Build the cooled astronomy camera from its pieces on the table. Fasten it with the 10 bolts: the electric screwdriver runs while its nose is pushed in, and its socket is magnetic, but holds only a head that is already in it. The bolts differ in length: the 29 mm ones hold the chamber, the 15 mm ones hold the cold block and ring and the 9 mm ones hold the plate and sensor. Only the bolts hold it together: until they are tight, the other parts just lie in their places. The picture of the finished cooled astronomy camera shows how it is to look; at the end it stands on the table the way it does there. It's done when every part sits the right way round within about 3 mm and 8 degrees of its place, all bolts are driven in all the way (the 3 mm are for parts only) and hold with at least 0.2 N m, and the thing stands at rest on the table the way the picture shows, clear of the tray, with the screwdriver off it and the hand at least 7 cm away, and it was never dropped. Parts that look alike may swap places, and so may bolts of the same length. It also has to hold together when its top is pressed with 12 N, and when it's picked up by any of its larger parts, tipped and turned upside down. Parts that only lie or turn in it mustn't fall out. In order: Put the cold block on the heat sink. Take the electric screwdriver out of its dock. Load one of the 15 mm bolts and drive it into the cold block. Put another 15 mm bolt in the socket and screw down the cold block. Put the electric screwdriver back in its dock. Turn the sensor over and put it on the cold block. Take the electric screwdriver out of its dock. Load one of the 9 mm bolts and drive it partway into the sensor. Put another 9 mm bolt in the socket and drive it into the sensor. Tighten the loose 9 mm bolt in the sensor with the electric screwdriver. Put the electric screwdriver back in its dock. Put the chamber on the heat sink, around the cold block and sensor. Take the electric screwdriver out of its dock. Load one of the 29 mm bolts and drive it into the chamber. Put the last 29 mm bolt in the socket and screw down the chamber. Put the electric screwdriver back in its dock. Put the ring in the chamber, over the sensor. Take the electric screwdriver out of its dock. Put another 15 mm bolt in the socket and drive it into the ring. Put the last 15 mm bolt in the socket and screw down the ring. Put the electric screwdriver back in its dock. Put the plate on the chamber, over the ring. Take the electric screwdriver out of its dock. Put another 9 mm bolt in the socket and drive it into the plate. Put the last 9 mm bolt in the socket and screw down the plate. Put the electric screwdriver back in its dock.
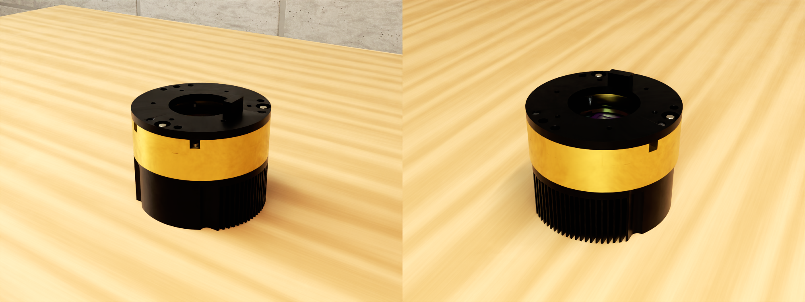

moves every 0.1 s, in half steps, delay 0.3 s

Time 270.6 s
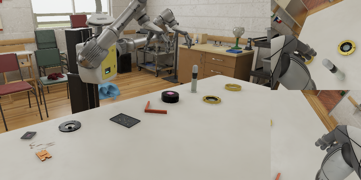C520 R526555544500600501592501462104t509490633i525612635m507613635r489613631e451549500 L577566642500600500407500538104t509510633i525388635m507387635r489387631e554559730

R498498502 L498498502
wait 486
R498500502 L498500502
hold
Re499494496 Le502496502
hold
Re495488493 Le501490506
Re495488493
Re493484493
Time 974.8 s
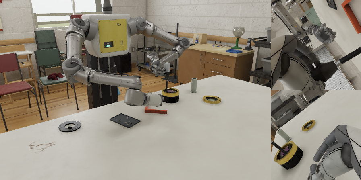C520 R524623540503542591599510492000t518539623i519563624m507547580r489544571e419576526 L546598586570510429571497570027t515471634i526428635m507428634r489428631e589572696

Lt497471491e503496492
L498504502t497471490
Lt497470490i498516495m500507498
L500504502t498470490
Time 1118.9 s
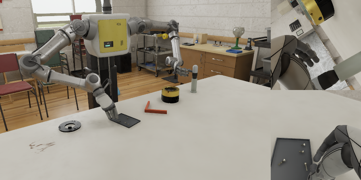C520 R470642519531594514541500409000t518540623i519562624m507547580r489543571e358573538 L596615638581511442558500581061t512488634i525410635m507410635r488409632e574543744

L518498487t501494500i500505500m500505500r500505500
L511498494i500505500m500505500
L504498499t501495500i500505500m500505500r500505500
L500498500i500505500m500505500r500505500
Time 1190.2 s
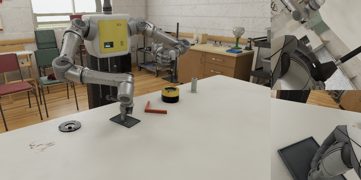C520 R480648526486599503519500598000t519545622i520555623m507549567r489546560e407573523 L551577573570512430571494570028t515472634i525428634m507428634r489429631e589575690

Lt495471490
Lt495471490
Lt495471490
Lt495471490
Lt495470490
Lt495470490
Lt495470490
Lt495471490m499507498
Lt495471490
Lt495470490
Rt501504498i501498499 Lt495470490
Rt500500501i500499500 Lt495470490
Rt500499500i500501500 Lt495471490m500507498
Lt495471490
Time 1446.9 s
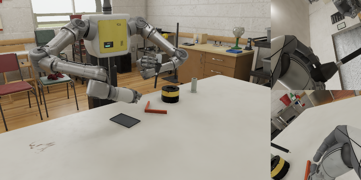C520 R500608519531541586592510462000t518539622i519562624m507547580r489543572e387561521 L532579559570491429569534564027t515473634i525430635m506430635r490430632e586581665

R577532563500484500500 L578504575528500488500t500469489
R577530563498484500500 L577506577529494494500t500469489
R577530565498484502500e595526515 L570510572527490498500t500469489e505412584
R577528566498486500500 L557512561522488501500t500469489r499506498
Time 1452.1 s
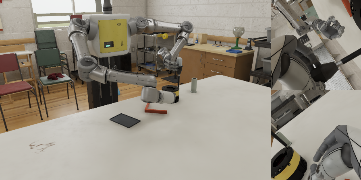C520 R543626555503542591599510492000t518539622i519562624m507547580r489543572e435575530 L565592592570512429571497570027t515473634i525430635m506430635r490430631e596544705

L496500501t500469489
Lt500469489
Lt500469489
Lt500469489
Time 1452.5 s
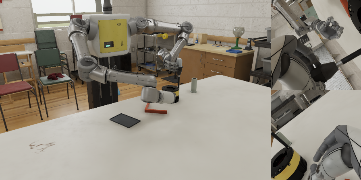C520 R543626555503542591599510492000t518539622i519562624m507547580r489543572e435575530 L565593592570512429571497570027t515473634i525430635m506430635r490430632e595544705

Lt500469489
Lt500469489
Lt500469489
Lt500469489
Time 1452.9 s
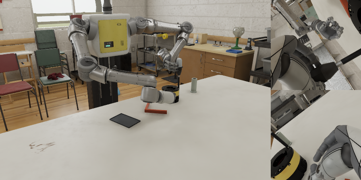C520 R543626555503542591599510492000t518539622i519562624m507547580r489543572e435575530 L565593592570512429571497570027t515473634i525430635m506430635r490430632e595544705

Lt500469489
Lt500469489
Lt500469489i498515495
Lt500469489
Lt500469489
Lt500469489
Lt500469489
Lt500469489
Lt500469489
Lt500469489
Lt500469489
Lt500469489
Lt500469489
Lt500469489
Lt500469489
Lt500469489
Lt500469489r499506498
Lt500469489
Lt500469489
L498498500t500469489
Lt500469489
Lt500469489
Lt500469489
Lt500469489
L496494499t500469489
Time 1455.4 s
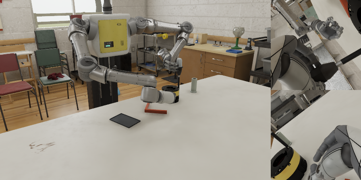C520 R543626555503542591599510492000t518539622i519562624m507547580r489543572e435575530 L565593592570512429571497570027t515473634i525430635m506430635r489430632e595544705

L494492499t500469489
Lt500469489
Lt500469489
Lt500469489
Lt500469489r500505499
L496500499t500469489
L496502499t500469489
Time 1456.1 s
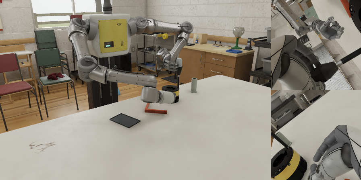C520 R543626555503542591599510492000t518539622i519562624m507547580r489543572e435575530 L565592592570512429571497570027t515473634i525429635m506430635r489430632e596544705

Lt500469489r500506498
Lt500469489
Lt500469489
Lt500469489
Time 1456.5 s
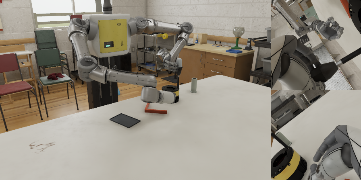C520 R543626555503542591599510492000t518539622i519562624m507547580r489543572e435575530 L565593592570512429571497570027t515473634i525429635m506430635r489430632e596545704

Lt500469489
Lt500469489
Lt500469489
Lt500469489
Lt500469489
Lt500469489
Lt500469489
Lt500469489
Lt500469489
Lt500469489
Lt500469489
Lt500469489
Lt500469489
Lt500469489
Lt500469489
Lt500469489
Lt500469489
Lt500469489
Lt500469489
Lt500469489
Lt500469489
Lt500469489
Lt500469489
Lt500469489
Lt500469489
Lt500469489
Lt500469489
L498496502t499469489
L500494502t499469489
Lt499469489
Lt499469489
Lt499469489
L498498502t499469489
L498500502t499469489
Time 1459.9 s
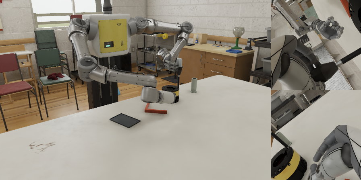C520 R543626555503542591599510492000t518539622i519562624m507547580r489543572e435575530 L565592592570512429571497570027t515473634i525429635m506430635r489430632e595544705

L498500500t499469489
L496500499t499469489
Lt499469489
Lt499469489
Lt499469489
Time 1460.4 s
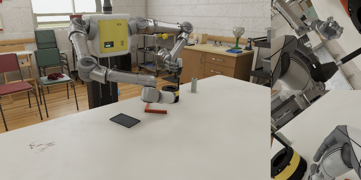C520 R543626555503542591599510492000t518539622i519562624m507547580r489543572e435575530 L566593592570512429571497570027t515473634i525429635m506430635r489430632e595544705

Lt499469489
Lt499469489
Lt499469489
Lt499469489
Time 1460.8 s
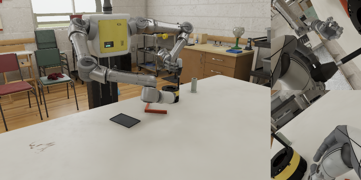C520 R543626555503542591599510492000t518539622i519562624m507547580r489543572e435575530 L565593592570512429571497570027t515473634i525430635m506430635r489430632e595545705

Lt499469489
Lt499469489
Lt499469489
Lt499469489
Lt499469489
Lt499469489
Lt499469489
Lt499469489
Lt499469489
Lt499469489
Lt499469489
Lt499469489
Lt499469489
Lt499469489
Lt499469489
Lt499469489
Lt499469489
Lt499469489
Lt499469489
Lt499469489
Lt499469489
Lt499469489
Lt499469489
Lt499469489
L498500502t499469489
L498502502t499469489
L498504502t499469489
L498506500t499469489
Lt499469489
L496504499t499469489i498514496
Lt499469489r501506498
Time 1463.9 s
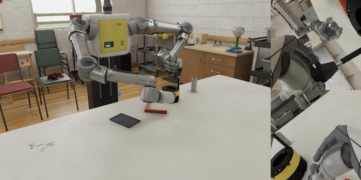C520 R543626555503542591599510492000t518539622i519562624m507547580r489543572e435575530 L566594592570512429571497570027t515473634i525430635m506430635r489430632e595546704

Lt499469489
Lt499469489
L500502502t499469489r500505498
Lt499469489
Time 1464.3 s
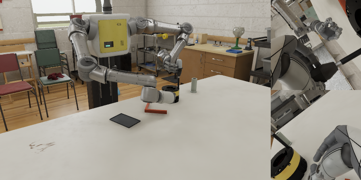C520 R543626555503542591599510492000t518539622i519562624m507547580r489543572e436575530 L565595592570512429571497570027t515473634i524430635m506430635r490430632e595546704

Lt499469489
Lt499469489
Lt499469489
Lt499469489
Lt498469489
L498504502t498469489
Lt498469489
Lt498469489
Lt498469489
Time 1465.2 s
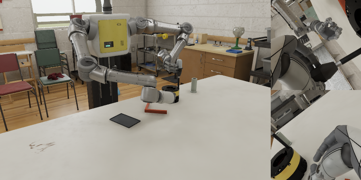C520 R543626555503542591599510492000t518539622i519562624m507547580r489543572e436575530 L565595592570512429571497570027t515473634i524429635m506430635r490430631e595546704

Lt498469489
Lt498469489
Lt498469489
Lt498469489
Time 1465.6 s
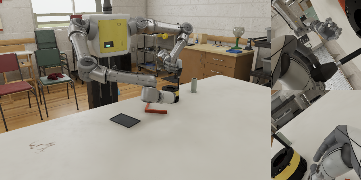C520 R543626555503542591599510492000t518539622i519562624m507547580r489543572e436575530 L565595592570512429571497570027t515473634i524429635m506430635r490430631e595546704

Lt498469489
Lt498469489
Lt498469489
Lt498469489
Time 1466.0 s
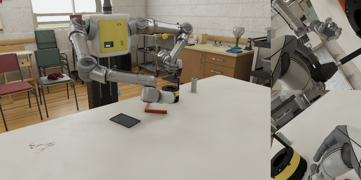C520 R543626555503542591599510492000t518539622i519562624m507547580r489543572e436575530 L565595592570512429571497570027t515473634i524429635m506430635r490430631e595546704

Lt498469489
L498504500t498469489
Lt498469489
Lt498469489
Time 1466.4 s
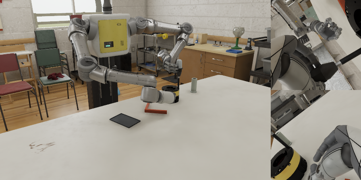C520 R543626555503542591599510492000t518539622i519562624m507547580r489543572e436575530 L565595592570512429571497570027t515473634i524429635m506430635r490430631e595546704

L498504502t498469489r500505499
Lt498469489
Lt498469489
L500504500t498469489
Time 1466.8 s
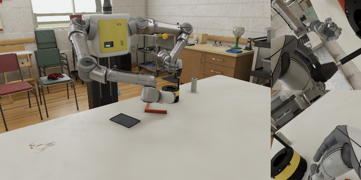C520 R543626555503542591599510492000t518539622i519562624m507547580r489543572e436575530 L565595592570512429571497570027t515473634i524429635m506430635r490430631e595546704

L500506500t498469489r500506498
Lt498469489
L498504502t498469489
Lt498469489
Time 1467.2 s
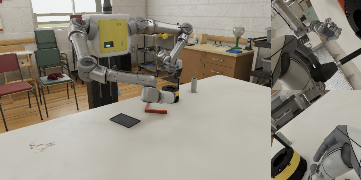C520 R543626555503542591599510492000t518539622i519562624m507547580r489543572e436575530 L566595592570512429571497570027t515473634i524429635m506430635r489430632e595547704

L498504502t498469489
Lt498469489
Lt498469489
L498504502t498469489
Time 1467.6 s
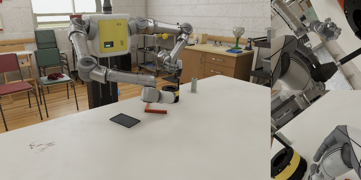C520 R543626555503542591599510492000t518539622i519562624m507547580r489543572e436575530 L565595592570512429571497570027t515473634i524429635m506430635r489430632e595547704

Lt498469489
Lt498469489
Lt498469489
Lt498469489e467572560
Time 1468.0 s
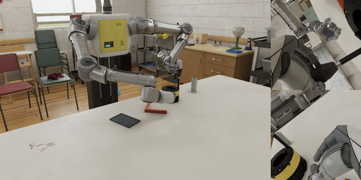C520 R543626555503542591599510492000t518539622i519562624m507547580r489543572e436575530 L565596592570512429571497570027t515473634i524429635m506430635r489430632e595547704

Lt498469489
L501504508t498469489
L498504502t498469489r500505499
Lt498469489i499514495
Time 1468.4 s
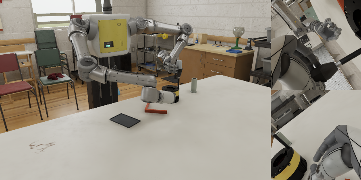C520 R543626555503542591599510492000t518539622i519562624m507547580r489543572e435575530 L565596591570512429571497570027t515473634i524430635m506430635r489430632e593551708

R498500500 L498506500t498469489
Lt497469489r500506498
Lt497470489r500507498
Lt497472490i499517495m500512495r500509497
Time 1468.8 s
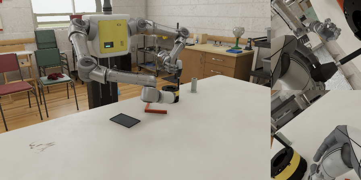C520 R543626555503542591599510492000t518539622i519562624m507547580r489543572e435576530 L565596592570512429571497570027t515473634i524429635m506430635r489430632e591556712

Lt497471490i499515496m500511496r500507498
Lt497470490m500510496
Lt497469490
Lt497469489e480534523
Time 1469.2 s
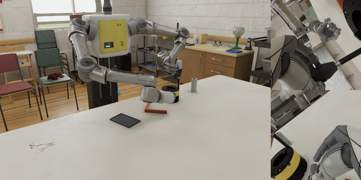C520 R543626555503542591599510492000t518539622i519562624m507547580r489543572e435576530 L565596592570511430571497570027t515473633i525429635m506429635r489430632e591556712

Lt497469489
L499504504t497469489
L500502502t497469490
L500498500t497469490
